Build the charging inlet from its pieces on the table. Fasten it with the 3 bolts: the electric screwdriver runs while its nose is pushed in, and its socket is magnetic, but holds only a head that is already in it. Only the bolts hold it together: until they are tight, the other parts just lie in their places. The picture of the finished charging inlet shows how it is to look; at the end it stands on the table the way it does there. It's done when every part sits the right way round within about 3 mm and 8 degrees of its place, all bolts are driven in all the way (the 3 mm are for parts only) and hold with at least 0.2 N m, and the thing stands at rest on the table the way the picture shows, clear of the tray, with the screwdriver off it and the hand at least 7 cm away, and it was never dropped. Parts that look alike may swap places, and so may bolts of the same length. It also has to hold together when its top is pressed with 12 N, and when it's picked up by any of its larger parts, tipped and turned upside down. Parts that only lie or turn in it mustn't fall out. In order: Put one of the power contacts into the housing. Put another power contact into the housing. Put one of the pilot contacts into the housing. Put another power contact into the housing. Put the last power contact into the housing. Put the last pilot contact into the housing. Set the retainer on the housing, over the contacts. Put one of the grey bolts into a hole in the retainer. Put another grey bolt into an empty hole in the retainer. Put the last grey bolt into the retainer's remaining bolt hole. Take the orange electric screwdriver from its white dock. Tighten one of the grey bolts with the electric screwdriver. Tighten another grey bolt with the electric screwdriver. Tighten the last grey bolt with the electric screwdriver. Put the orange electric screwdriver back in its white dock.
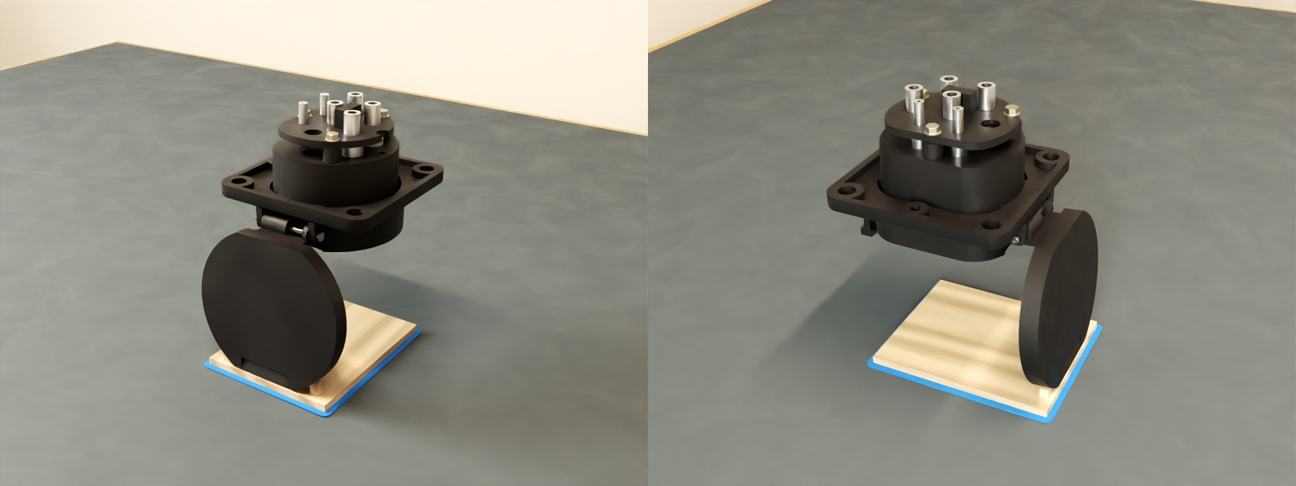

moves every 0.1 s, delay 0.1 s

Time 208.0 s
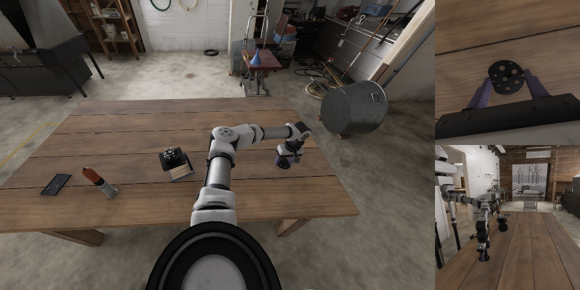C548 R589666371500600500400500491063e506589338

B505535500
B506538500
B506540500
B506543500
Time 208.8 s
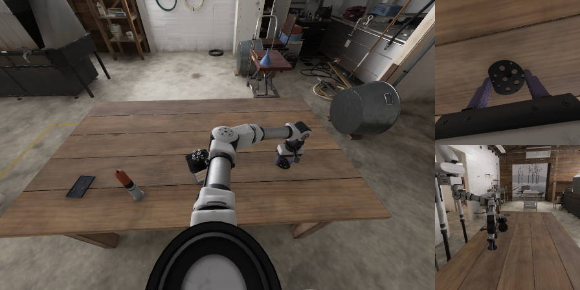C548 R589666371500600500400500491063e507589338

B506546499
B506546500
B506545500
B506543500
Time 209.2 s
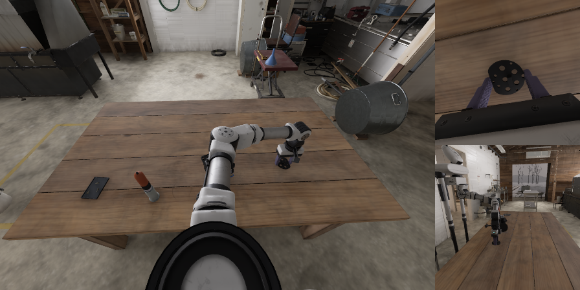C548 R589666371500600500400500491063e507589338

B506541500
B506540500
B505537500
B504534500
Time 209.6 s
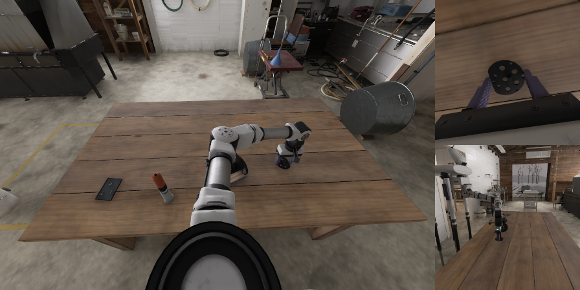C548 R589666371500600500400500491063e507589337

B504531500
B504528500
B503524500
B503520500
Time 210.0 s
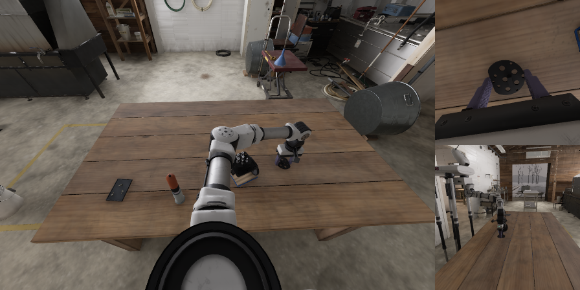C548 R589666371500600500400500491063e507589337

B502516500
B502511500
B501507500
hold
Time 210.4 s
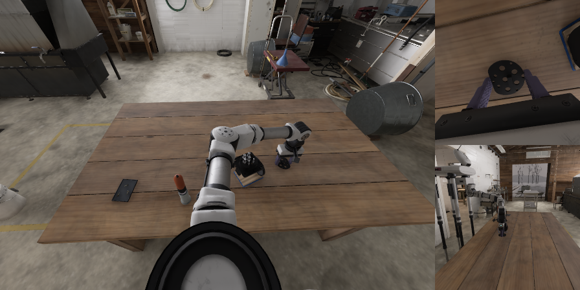C548 R589666371500600500400500491063e507589338

hold
hold
hold
hold
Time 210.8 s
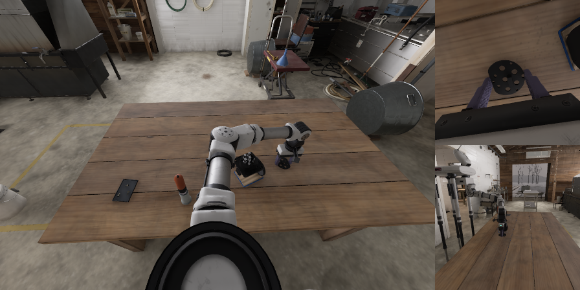C548 R589666371500600500400500491063e507589338

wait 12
R497493499500502500500
R493482498500505499500
R486470497500509499500
R480461495500512499500
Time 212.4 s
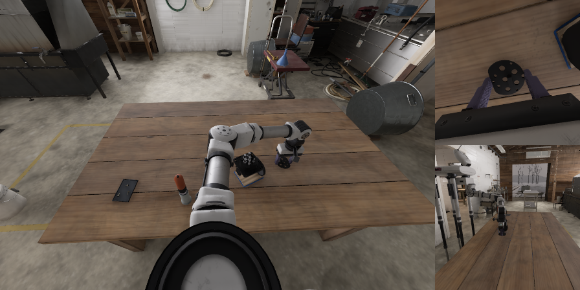C548 R587661371501600500400501496063e502586338

R475456494499515498500
R473453494499517498500
R471454493499519498500
R469456492499521498500
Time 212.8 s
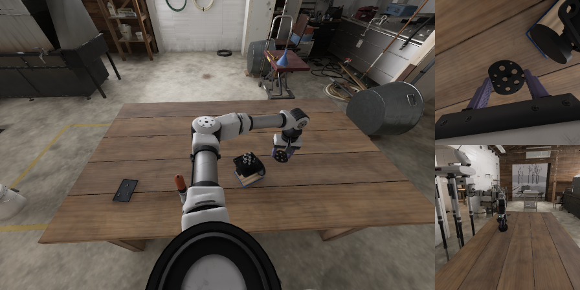C548 R577643368504600500402504518063e487576338

R465460492498524498500
R463462492498526498500
R461467490498527498500
R460475489498527498500
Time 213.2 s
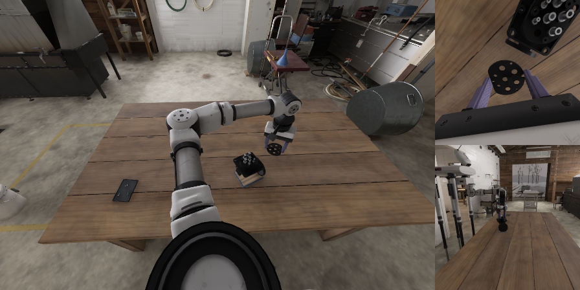C548 R562626365506600497414507551063e472569334

R463484489497524498500e467502487
R469492491497521498500
R474499492497518499500
R475504494498517499500
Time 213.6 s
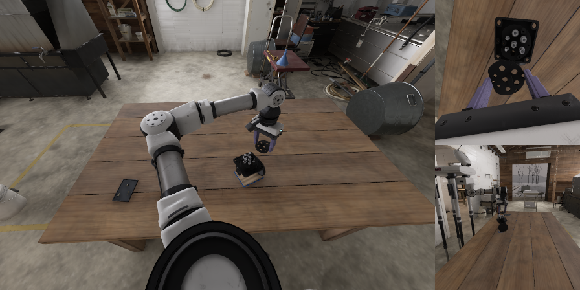C548 R548620360508599492436511576063e460570329

R476508494498516499500
R478512494498514499500
R484516495499511500500
R492518497
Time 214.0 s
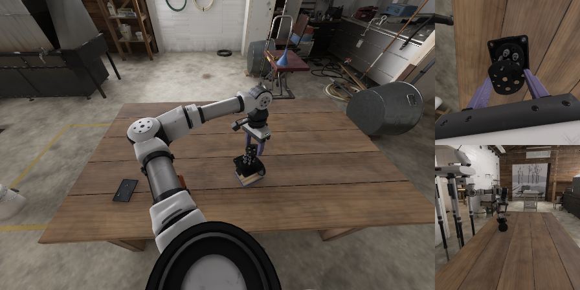C548 R539624358507599488454514588063e453574325

R497514499
R500507500500500500500
R500502500
hold
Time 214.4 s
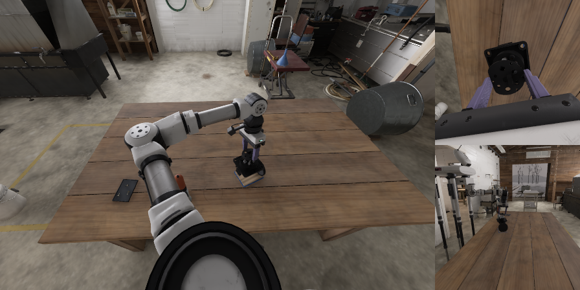C548 R537629357506599487456514589063e452575325

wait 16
R500501500
R500503500
R500505500
R500505500
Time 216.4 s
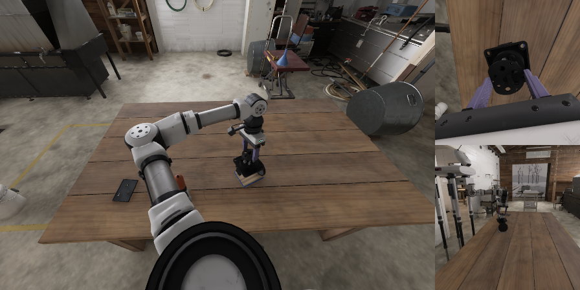C548 R537630357506599487456514589063e452576325

R499505500
R499504500
R499503500
R500503499
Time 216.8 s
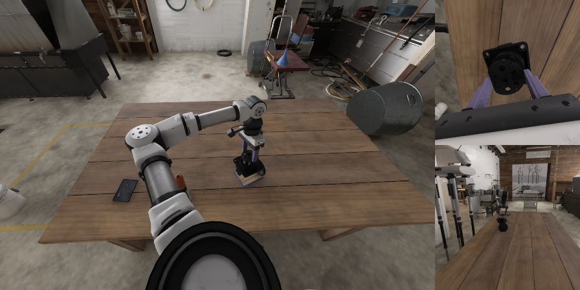C548 R537632357506599487456514589063e452577325

R501502498
R501501499503500501500
R500501500505500502500
R500501500506500503500
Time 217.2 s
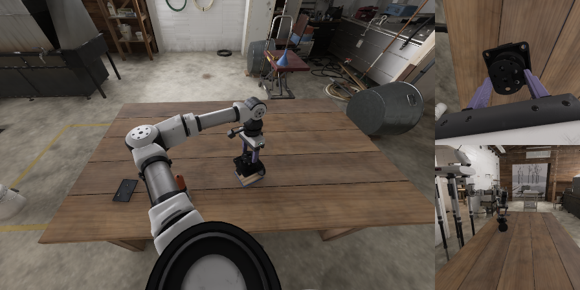C548 R537632357505599490456511589063e452576325

R500501501506500503500
R500501501505500502500
R499501500503500501500
R500501500502500501500
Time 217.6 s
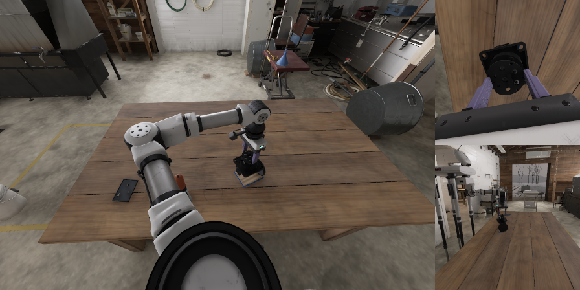C548 R537633357502600497456503590063e452574325

R501501501502500502500
R501501500502500501500
hold
R500501499
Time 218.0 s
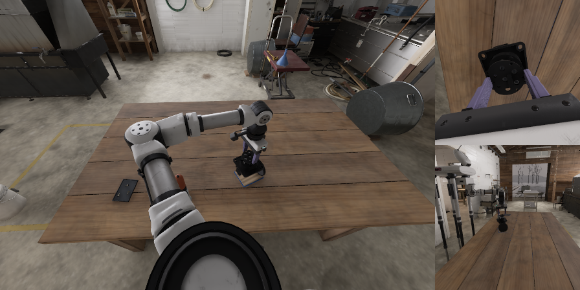C548 R537633357500600500456500590063e452574325

R499502500
R500503500
R500504500
R500505500
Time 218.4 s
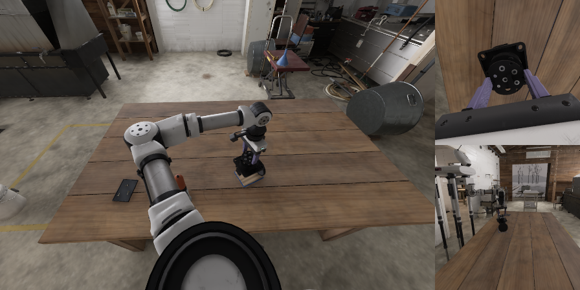C548 R537634357500600500456500590063e452574325

R500505500
R500505500
R500504500
R500504500
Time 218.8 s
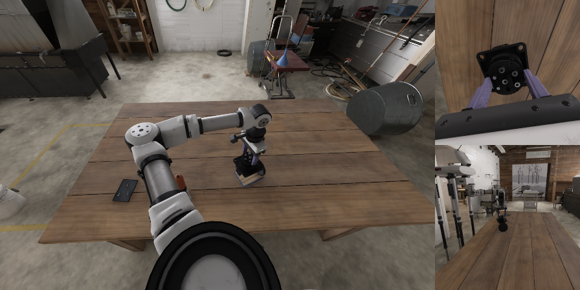C548 R537636357500600500456500590063e452575325

R500504500
hold
hold
hold
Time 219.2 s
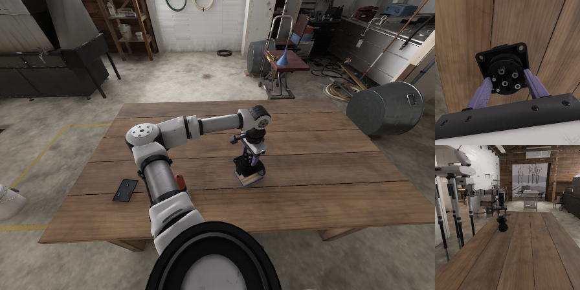C548 R537637357500600500456500590063e452576325

hold
R500501500500500500514
R500501500500500500513
hold
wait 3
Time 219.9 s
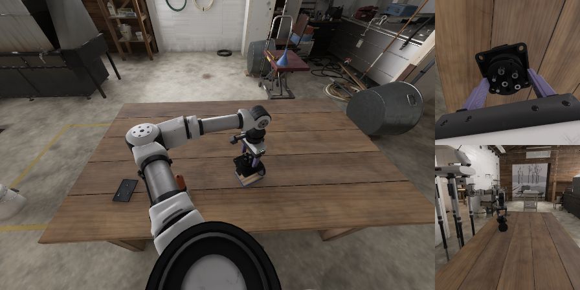C548 R537637357500600500456500590076e452576325

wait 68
R500497500
R500487499
R500477500500499500503
R496472505501496499500
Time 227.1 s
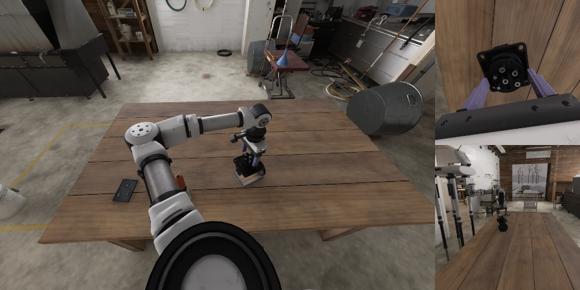C548 R537632357500600500455500590076e452573325

R489476512501490498492
R478490524503482496500
R470505532504476495483e479511485
R466512534505473494500
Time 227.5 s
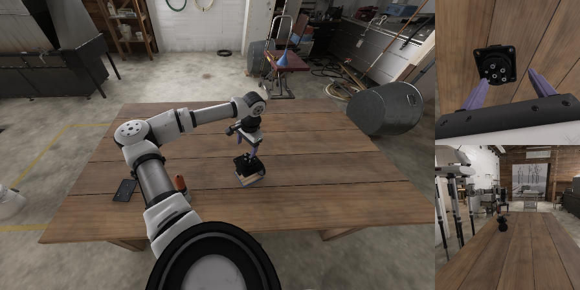C548 R529627366505600505436499577069e446572321

R465512532506472494487
R462510529507472495500
R460511527507472496494
R459512525507472497500
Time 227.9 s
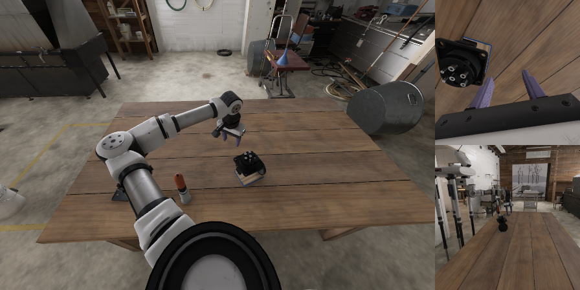C548 R514630378508598516411500546050e437575313

R458513523507472498494
R457513520508472499500
R456512516508472499494e485511480
R454512512508472500500
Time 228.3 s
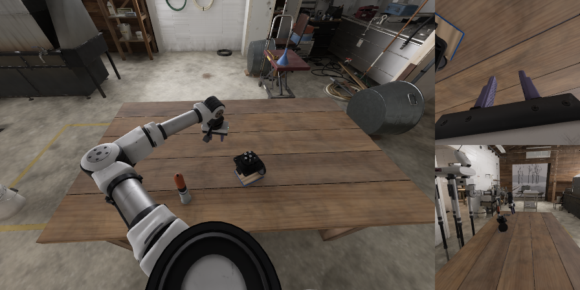C548 R496636387502596528400500506038e431580306

R452512508508472501494
R450512504508472502500
R449511502508472502494
R449511499508472503500
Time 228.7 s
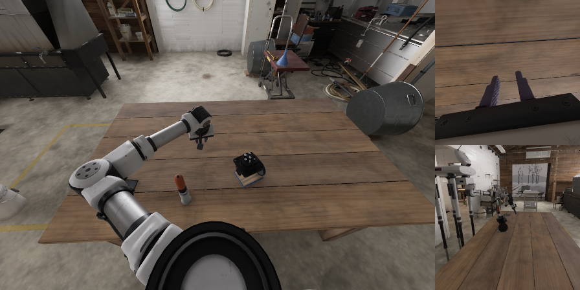C548 R475642389487592537406500466026e426584297

R450510496508472504495
R450510492507472505500
R449510488506472505500
R448510484505472506500
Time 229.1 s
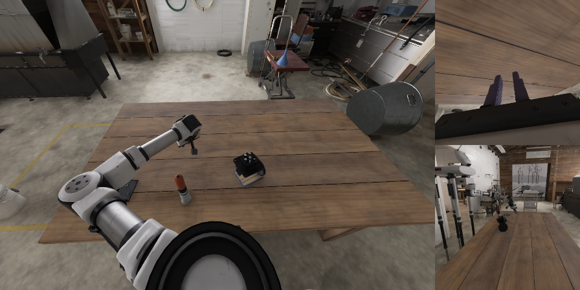C548 R454647386466587536427500432021e422588291

R448510481505472506497
R449510476505472507500
R450510472504472507500
R452511469503473508500
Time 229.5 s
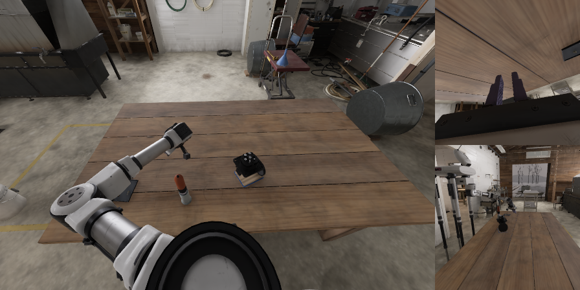C548 R433651376446581524460500409018e420591284

R453512466502473508500e495492492
R455510462501473508500e494479495
R458508459500473508500e494475497
R462510458499474507500e496482498
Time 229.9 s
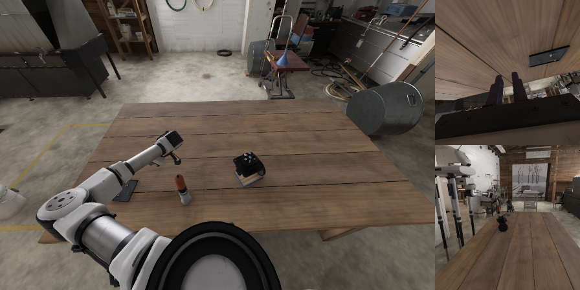C548 R414655361432574502497500400018e418586281

R464512460499476507500e498485499
R468514466499480505500
R473516473500485504500
R482518484500492502500
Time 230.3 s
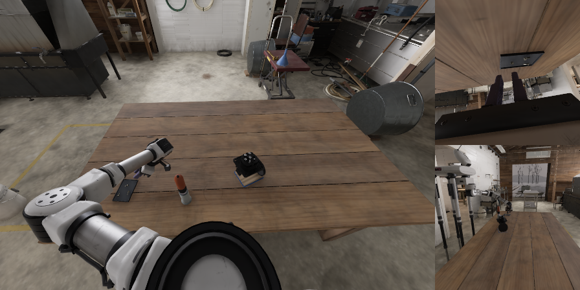C548 R400661346429568481526500404018e417584279

R490516493
R497509499
hold
R500500500500500500500
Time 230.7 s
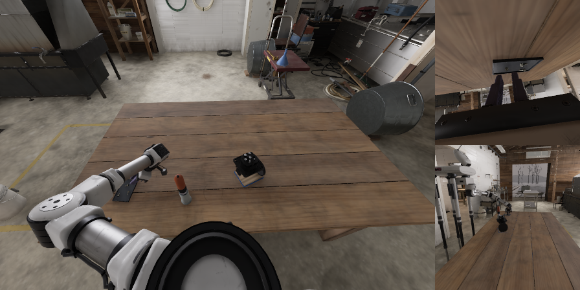C548 R398665344429568479529500404018e417586279

R500500500
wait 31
R496501499500500500496
R489504497
R482506496500499500500
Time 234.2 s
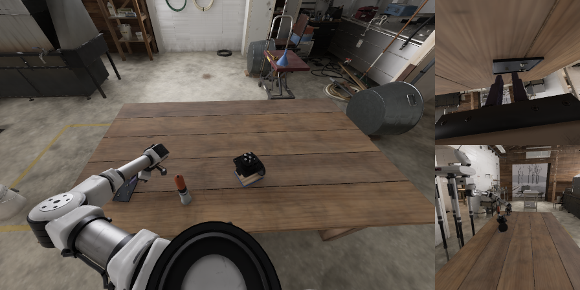C548 R396666344429567479529500404018e416586278

R480508495500499500506
R483508496
R489508497
R494508499
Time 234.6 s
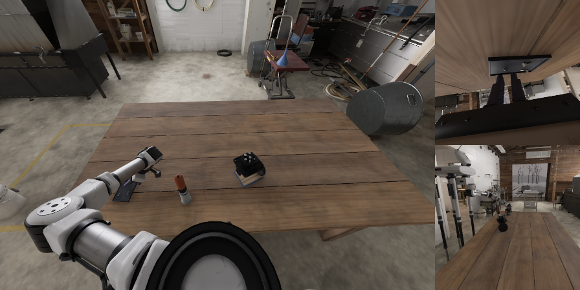C548 R389669342429567478530500404014e416588276

R498509499
R500507500
hold
hold
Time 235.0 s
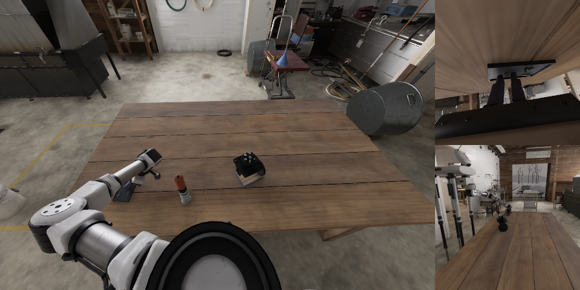C548 R388672342429567478529500404014e417589277

hold
hold
R500500500500500500486
hold
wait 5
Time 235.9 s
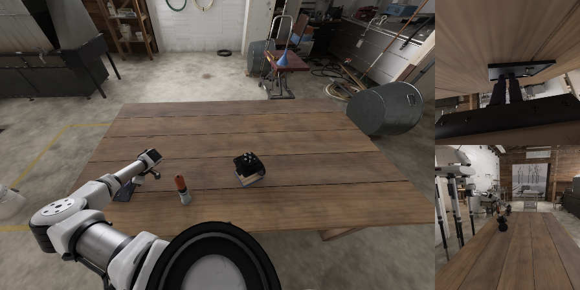C548 R388672342429567478529500404008e417589277

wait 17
R500498500
R500489500
R502479502500501500500
R512475510500506497500
R525477520501513493500
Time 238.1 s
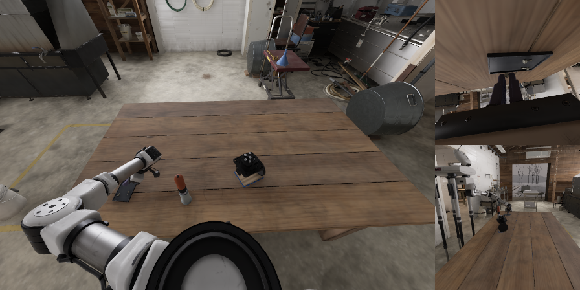C548 R390665344430569481526500403008e416585276

R534482529502519490500
R539487533503522488500
R543489534502524487500
R545488533501524487500e500488502
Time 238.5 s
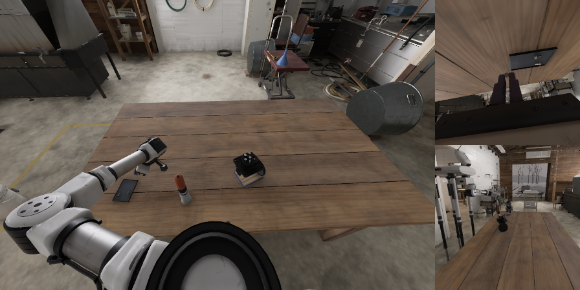C548 R406658357439579503496501400008e415579275

R547487530501524487500
R549487528500524487500
R551489526499524487500
R553490525498524487500
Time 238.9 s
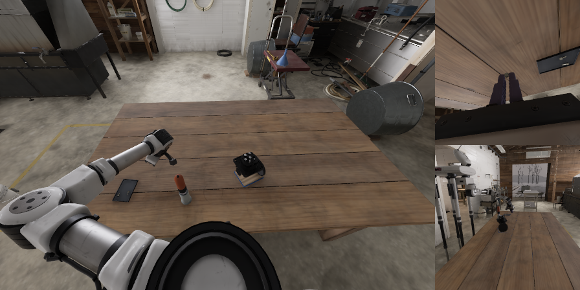C548 R426653369459589521463505407008e415576277

R553490523498524487500
R552488520497524487500
R553488517496524487500
R554489514495523487500
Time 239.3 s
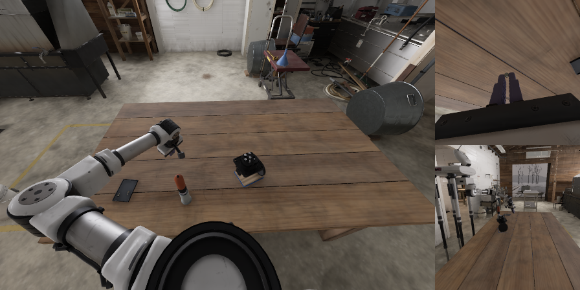C548 R448648377484595527435510425008e417576283

R555489511494523488500
R554489508493524488500
R555488505492524489500
R554488503491523489500
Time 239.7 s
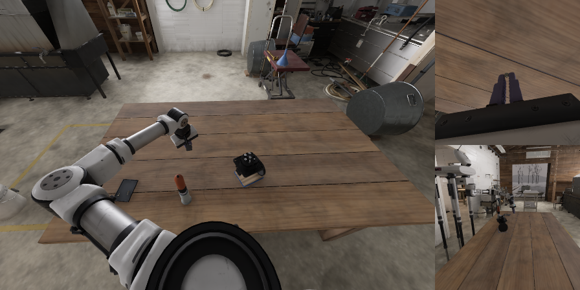C548 R471644381508598518415517449008e422577292

R555487501491523490500
R555488498490523490500
R555487495489523491500
R554486494489523492500
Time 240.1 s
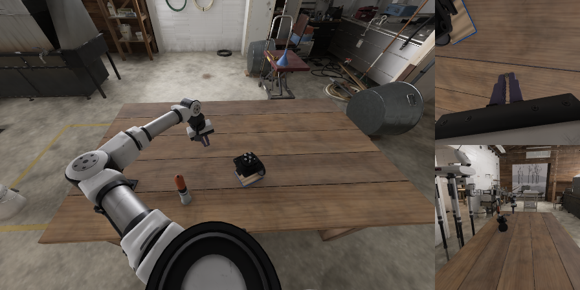C548 R494638380525597499406524476008e430578305

R553485492488523493500
R552485489488523493500
R548486488488522494500
R543487488489520496500
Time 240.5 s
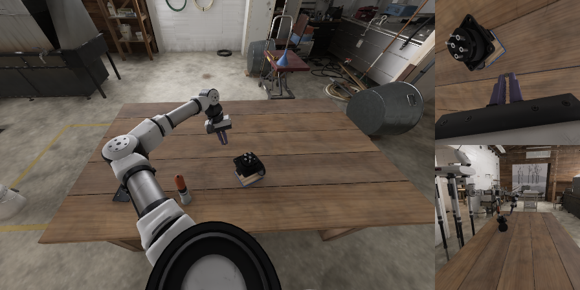C548 R516632376530592473405532503008e444578319

R536489488490516497500
R530491488491514498500
R526492488492513499500
R526492489492512499500
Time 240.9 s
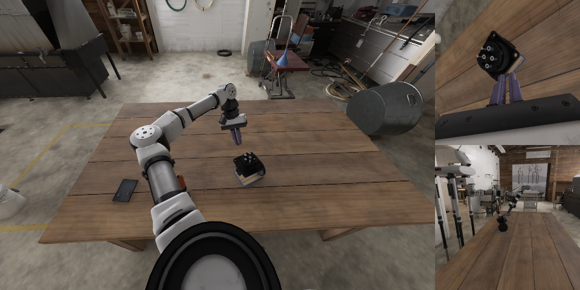C548 R529628371524586455409536520008e457578328

R526493489492512500500
R525494489492512500500
R523499489493512499500e528493512
R519505489494510499500e524489509
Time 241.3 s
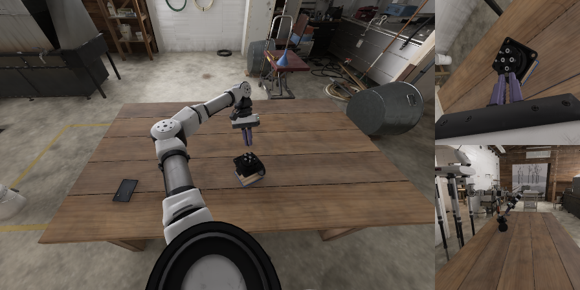C548 R539626367516580443414540531008e469577333

R512510493496505500500e515490506
R505513497
R500509500500500500500
hold
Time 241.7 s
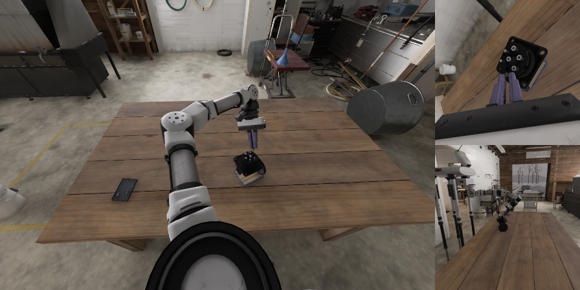C548 R543628365513578439415541534008e473573335

R500501500
hold
hold
hold
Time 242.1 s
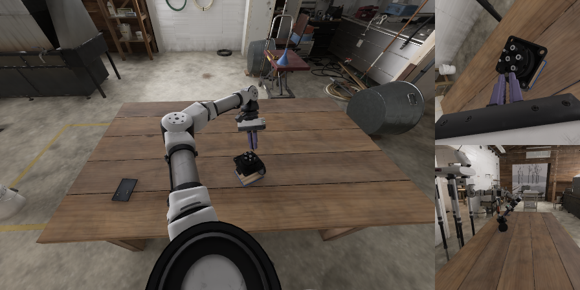C548 R543628365513578439415541534008e473573335

hold
hold
hold
R500503500
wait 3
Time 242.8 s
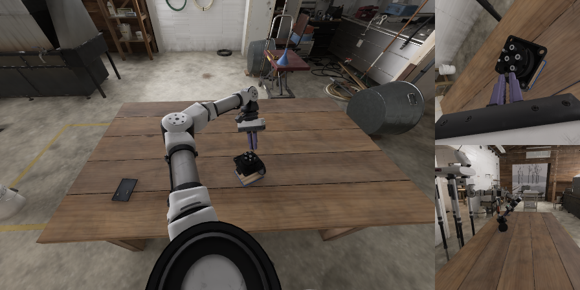C548 R543629365513578439415541534008e473574335

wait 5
R500502500499500499500
R500504500499500498500
R500506500499500497500
R500505500499500498500
